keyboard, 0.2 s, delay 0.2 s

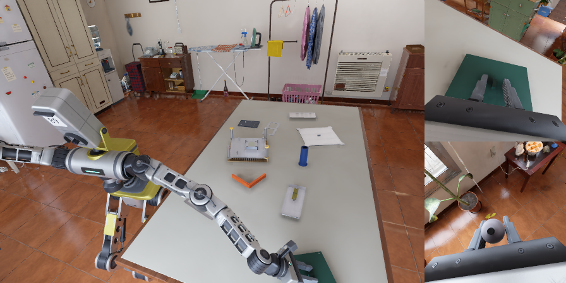R -945 634 607, -44 82 -36, -63 0 78, 35. L 255 843 473, 84 54 5, 6 0 -100, 34. Base. Camera 873, -5 52 85, 100 9 0

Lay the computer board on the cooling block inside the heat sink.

R> x20 L> x34
